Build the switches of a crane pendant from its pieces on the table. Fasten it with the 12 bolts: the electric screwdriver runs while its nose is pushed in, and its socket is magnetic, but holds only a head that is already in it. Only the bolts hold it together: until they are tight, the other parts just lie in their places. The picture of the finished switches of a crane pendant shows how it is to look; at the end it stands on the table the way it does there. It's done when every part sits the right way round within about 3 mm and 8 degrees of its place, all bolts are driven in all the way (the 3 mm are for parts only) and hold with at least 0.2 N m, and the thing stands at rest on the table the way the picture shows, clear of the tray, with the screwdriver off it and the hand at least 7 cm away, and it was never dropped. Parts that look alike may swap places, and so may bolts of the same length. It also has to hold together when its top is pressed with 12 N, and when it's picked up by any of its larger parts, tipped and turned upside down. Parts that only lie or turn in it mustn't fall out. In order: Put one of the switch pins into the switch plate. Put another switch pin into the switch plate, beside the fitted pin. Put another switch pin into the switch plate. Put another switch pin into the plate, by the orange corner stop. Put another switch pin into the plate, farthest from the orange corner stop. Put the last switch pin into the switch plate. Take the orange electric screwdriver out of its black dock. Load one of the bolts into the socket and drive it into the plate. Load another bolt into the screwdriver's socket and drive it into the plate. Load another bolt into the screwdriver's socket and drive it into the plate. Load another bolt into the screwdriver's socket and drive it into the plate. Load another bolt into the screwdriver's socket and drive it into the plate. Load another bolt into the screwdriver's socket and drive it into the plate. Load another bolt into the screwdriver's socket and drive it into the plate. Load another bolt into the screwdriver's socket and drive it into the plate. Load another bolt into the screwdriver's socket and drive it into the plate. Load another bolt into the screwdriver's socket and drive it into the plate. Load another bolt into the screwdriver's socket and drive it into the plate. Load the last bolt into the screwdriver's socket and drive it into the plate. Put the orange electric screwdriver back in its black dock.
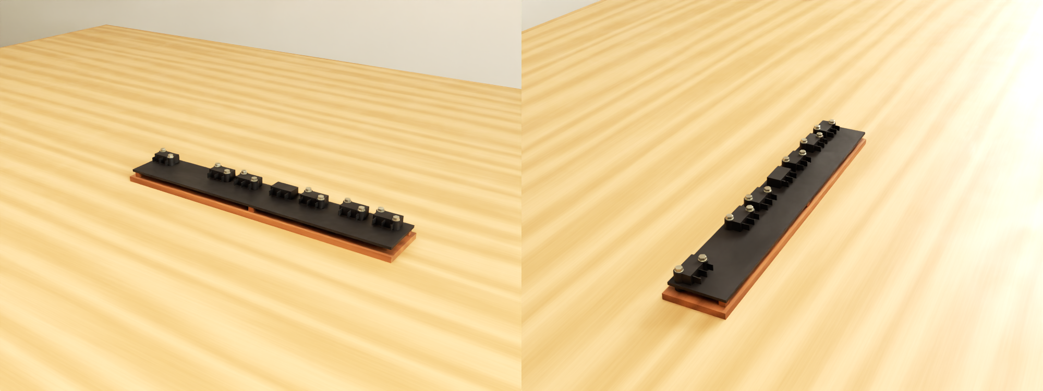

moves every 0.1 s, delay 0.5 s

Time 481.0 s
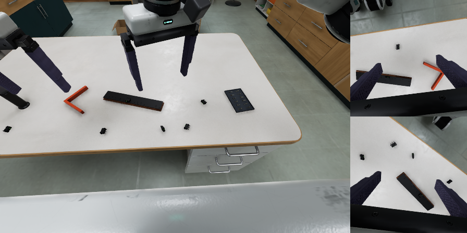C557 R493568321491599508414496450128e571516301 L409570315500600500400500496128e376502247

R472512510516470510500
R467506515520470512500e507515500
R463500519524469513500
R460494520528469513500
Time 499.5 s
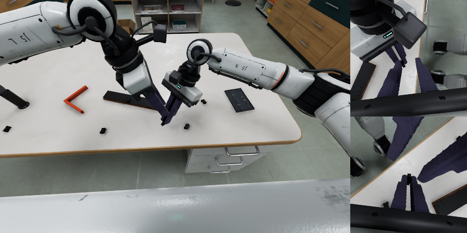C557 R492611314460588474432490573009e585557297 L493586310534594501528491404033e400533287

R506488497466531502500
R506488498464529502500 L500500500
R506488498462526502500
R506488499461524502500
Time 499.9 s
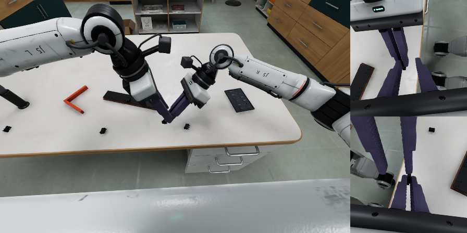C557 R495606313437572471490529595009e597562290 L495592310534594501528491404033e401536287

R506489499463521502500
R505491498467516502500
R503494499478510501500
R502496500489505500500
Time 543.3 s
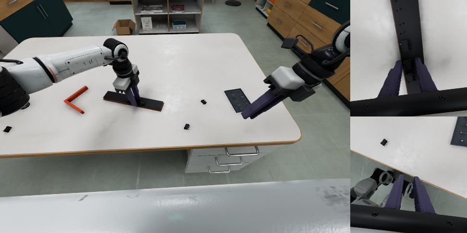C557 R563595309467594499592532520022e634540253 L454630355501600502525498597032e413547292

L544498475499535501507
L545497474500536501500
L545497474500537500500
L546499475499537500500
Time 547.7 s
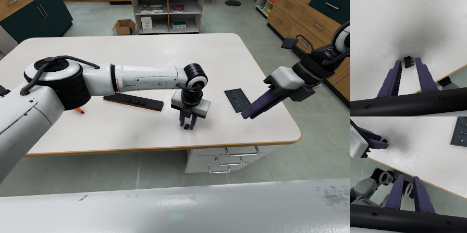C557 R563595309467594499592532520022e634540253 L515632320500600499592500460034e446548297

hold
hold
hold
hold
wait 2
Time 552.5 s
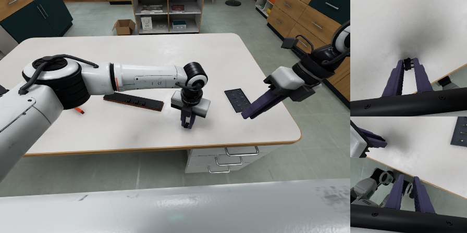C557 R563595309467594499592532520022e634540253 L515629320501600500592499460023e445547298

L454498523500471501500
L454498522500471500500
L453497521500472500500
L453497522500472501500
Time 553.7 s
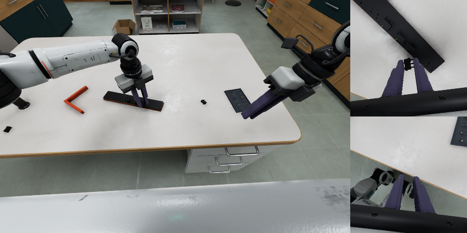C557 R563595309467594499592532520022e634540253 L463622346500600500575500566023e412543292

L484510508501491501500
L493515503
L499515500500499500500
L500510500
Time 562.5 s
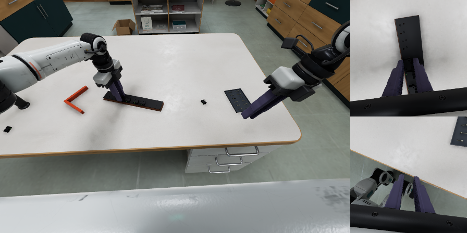C557 R563595309467594499592532520022e634540253 L435628360500600501525499597023e408546290

L500503500
hold
hold
hold
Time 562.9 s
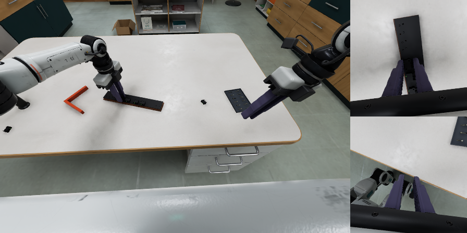C557 R563595309467594499592532520022e634540253 L435630360501600502526498596023e408547290

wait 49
L500503500500500500515
L500503500500500500509
hold
hold
hold
L500498499
L500494499
L500487500
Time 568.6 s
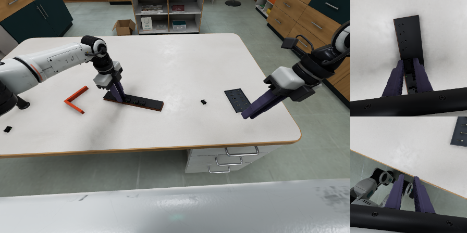C557 R563595309467594499592532520022e634540253 L435630360501600502526498597023e408547290

L501481499e494487499
Re500501500 L501480491500500498500
L499481481500500496500
L499479469500500494500
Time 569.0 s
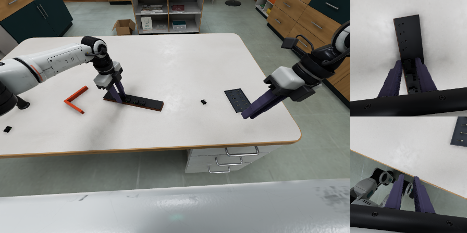C557 R563595309467594499592532520022e634540253 L435630360501600502526498596032e408547290

L499479458499500493500
L500476455499500493500
L500476454499501492500
L500477455499501492500
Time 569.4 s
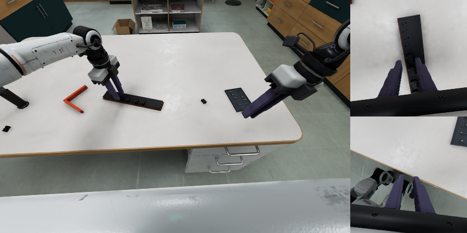C556 R561592314467594498592533521022e633538259 L433619361503600502525497597032e403540292

L500478455499500492500
L501477454499501492500
L500477453499501492500
L500478456499501492500
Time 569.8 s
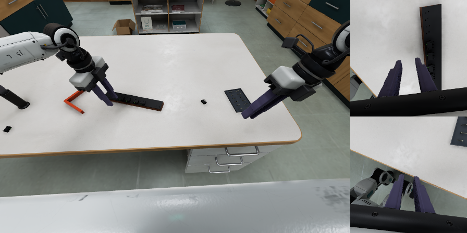C557 R563595309467594499592532520022e635540253 L435613342511599503526494596032e387538277

L500481460499501493500
L500487472498500495500
L500493484498500497500
L500497493
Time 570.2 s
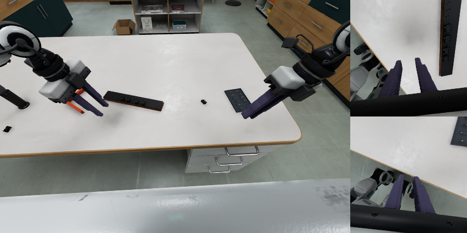C557 R563595309467594499592533520022e635540253 L434602319524597503526490596032e374536260

hold
hold
hold
hold
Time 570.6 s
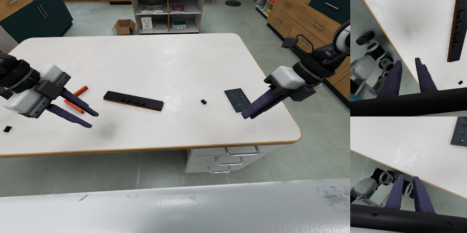C557 R563595309467594499592532520022e635540253 L434595304532595503525489596032e367535244

B500500501
R498500501500499500500 L498500499 B500500507
R494500503500498500500 L495500496500499500500 B500500516
R490500506500497500500 L491500493500497500500 B500500525
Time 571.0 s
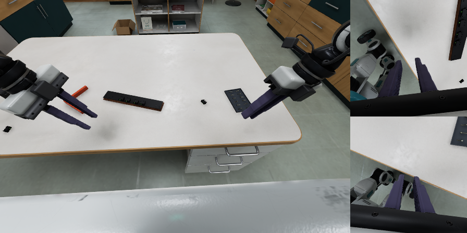C557 R563595309467594499592532520022e634540253 L434594303533594502525489596032e367535242

R487500507500497500500 L488500491500496500500 B500500534
R487500507500496500500 L488500491500496500500 B500500542
R487500507500496500500 L488500490500496500500 B500500550
R487500507500497500500 L489500490500496500500 B500500557
R487500506500497500500 L490500491500497500500 B500500563
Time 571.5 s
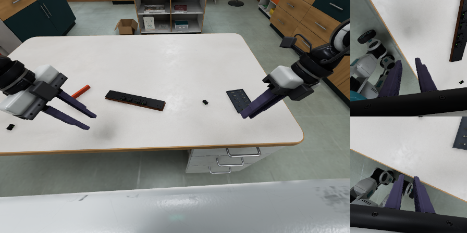C557 R561595310467594498592533523022e633540256 L432594302533594502524490596032e366535240

R489500505501497500500 L491500492500497500500 B500500568
R491500504501497500500 L492500493 B500500573
R492499504500498500500 L494500493500498500500 B500500577
R493500503500498500500 L495500495500498500500 B500500579
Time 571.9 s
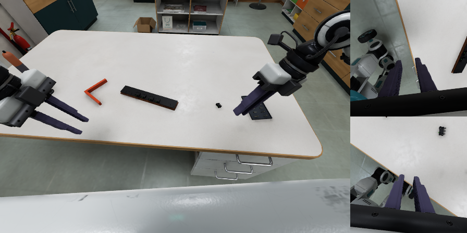C556 R554593319467594496590533527022e627540272 L425592305533594504518489598032e362533235

R494500502 L496500496 B500500579
L498500497 B500500579
R499500501 B500500579
R500500500 B500500577
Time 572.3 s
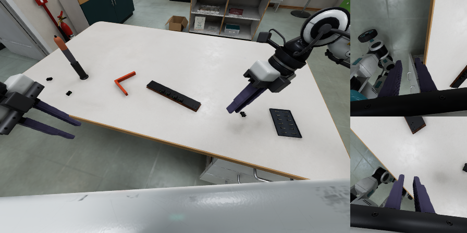C556 R547593320467594494588533534022e625541275 L420592296532594507511489599032e363533226

R502500499 L501501502 B500500573
R504500498500501500500 L503500503 B500500569
R506500497500502500500 L505500504500501500500 B500500564
R507500497500502500500 L506500506500502500500 B500500558
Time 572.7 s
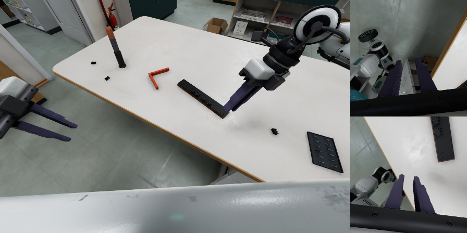C555 R548591322468594493588533535022e624540281 L421590297532594507510489599032e365531222

R509500496500502500500 L507500507500503500500 B500500551
R510500495500503500500 L508500508500503500500 B500500543
R512500494501504500500 L510500508500503500500 B500500535
R513500494500503500500 L511500509500503500500 B500500527
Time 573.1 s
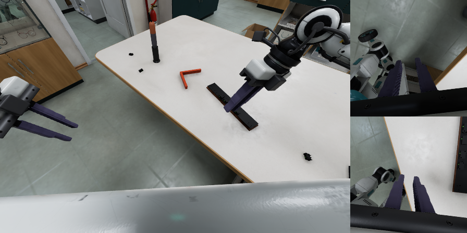C556 R547592321468594493588533536022e624541276 L420592294532594507509489599032e364532222

R513500494500503500500 L511500510500504500500 B500500518
R514500493500504500500 L512500510500504500500 B500500508
R514500492500504500500 L513500510500504500500 B505500502
R512500493500503500500 L511500509500503500500 B518500499
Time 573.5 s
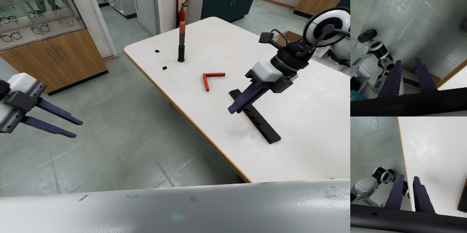C556 R549593319468594494589533531022e625541272 L421592298533594506514489598032e361533230

R507501496499502500500 L506501507500502500500 B533500499
R503502500499501500500 L503501505 B546500499
B553500500
B555500500
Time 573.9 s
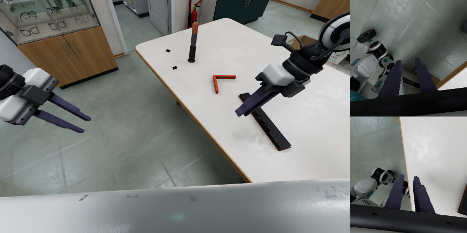C556 R557594316467594497591532526022e631541264 L428593303533594504520489597032e365534240

B552500499
L500500500 B543500499
R501499499 B530500499
L499499498 B514500500
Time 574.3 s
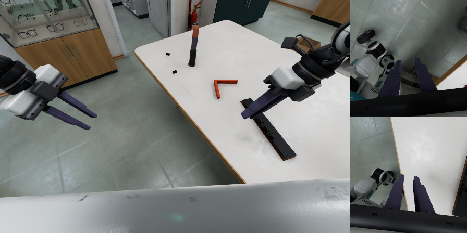C557 R558594313467594498592532522022e630539259 L429593306533594503524489596032e363534244

L500499498 B503500497
R502499497501501500500 L502499500500501500500 B500500491
R506500496500502500500 L507500504500502500500 B502500482
R510501495500503500500 L510501508500503500500 B506500473
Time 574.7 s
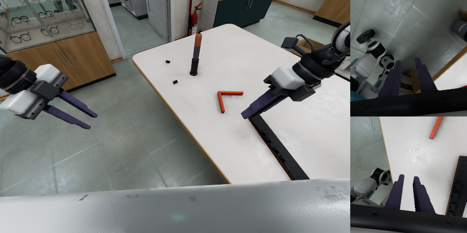C556 R563592310467594498592532522022e634537258 L434591304533594502524489596032e367532244

R512500493500504500500 L512500509500504500500 B509500465
R512500492500504500500 L512500509500504501500 B511499457
R512501492500503500500 L512500508500504501500 B512499450
R512501492500503501500 L512500507500503500500e506496513 B513499443
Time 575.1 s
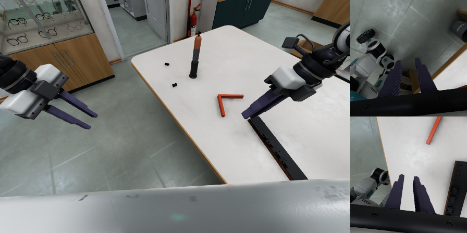C556 R563592311467595499593532520022e634538256 L434592307534594502526489596032e366533247

R510500492500503501500e504495485 L510500507500503500500 B514500437
R508500492500503500500 L509500506501503500500e505498510 B515499432
R507500494499503500500e502502490 L508500505500502500500 B516499428
R507499495500502500500 L508499504500502500500e504496508 B517499425
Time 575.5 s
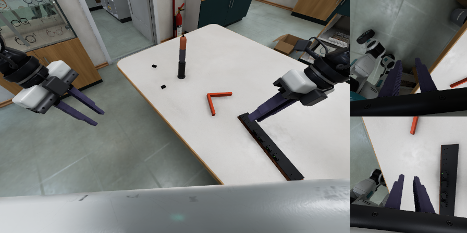C556 R568593309468595501594532515022e636536249 L439592312533594499532489594032e368534255

R506501495499502500500e501502492 L506501503500502500500 B517499422
R504499497 L505499504e502496505 B518499420
R504501497500501500500e501503495 L504501502500501500500 B518499419
R503499499 L503499502 B518498420
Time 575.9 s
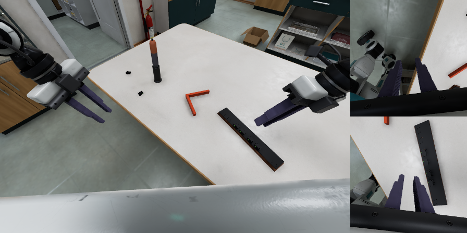C556 R574593306467594502594533512022e641533240 L445593313533594498535490593032e375534262

B518498421
R499500500 L500499499 B517499423
R498501501 L497500499 B516499426
R496500502500499499500 L495500498500499500500 B516499430
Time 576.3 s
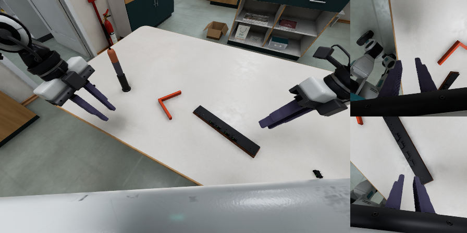C556 R576593307467594503594533506022e638533241 L448592322533594496540490591032e373533271

R496500504500498499500 L495500497500498500500 B515499434
R494500505500498500500 L494500496500498500500 B513499440
R493500505500498500500 L493499495501498500500 B512499446
R492500506500497500500 L492499494501497500500 B511500453
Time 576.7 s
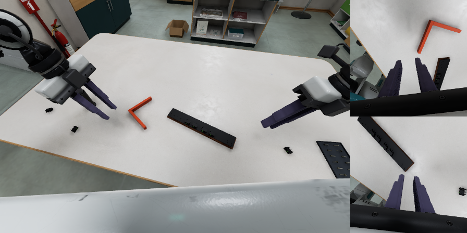C556 R576592302467594503594533508022e640532234 L448592314533594497538490592032e376533266

R491500507500497500500 L490500495500497500500 B509500461
R490500508500497500500 L488501494500497500500 B507500469
R490500508500497500500e496502517 L489500492500496500500 B505500477
R489500508500496500500 L489500492500496500500 B503500485
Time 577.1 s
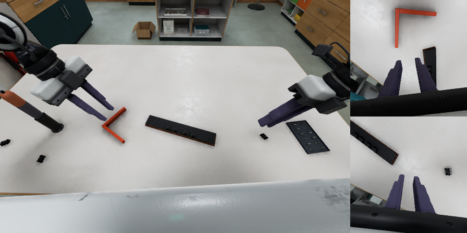C556 R574593304467594503594532509022e639534240 L446593315533594497537490592032e373534261

R488500508500496500500 L488500491500497500500 B501500493
R488500507500497500500 L488500491500497500500
R490499506500498500500 L490500493500497500500
R494500504500498500500 L494500496500498500500
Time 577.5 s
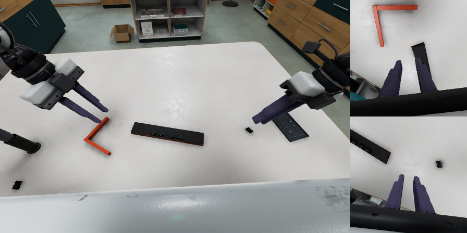C556 R569593308467594501594532514022e636537247 L440592313533594499533489594032e369534257

R497500502 L498500498
hold
hold
hold
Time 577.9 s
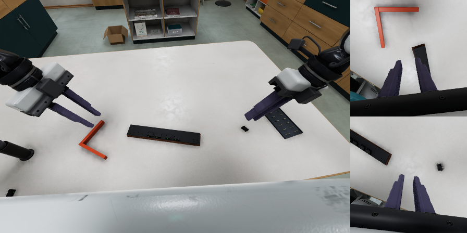C556 R563594312467594499593533519022e634538255 L434593309533594501527489596032e366534248

hold
hold
hold
hold
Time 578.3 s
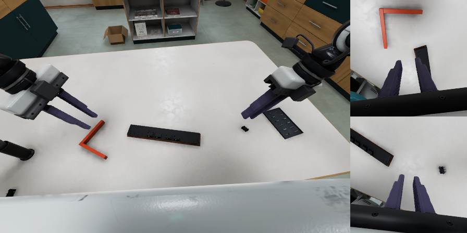C556 R561594313467594498592533521022e633539258 L432593307533594502526489596032e365534246

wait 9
R500501500500501500513
R502503501498504500500
R505507502495511499500
R511517505489524498500
R517525508485535497500
R521530511482542496500
R523531512481545495500
R524532511481546493500
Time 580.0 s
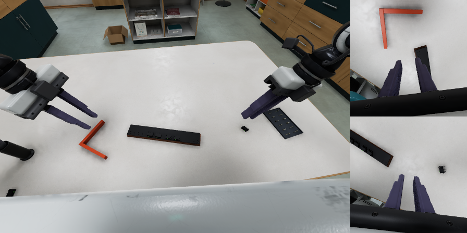C556 R561594313467594499593533519022e633539258 L432593307533594502526489596032e365534246

R523531510483543493500
R518527508487534494500
R512522505491524495500
R506519502496512497500
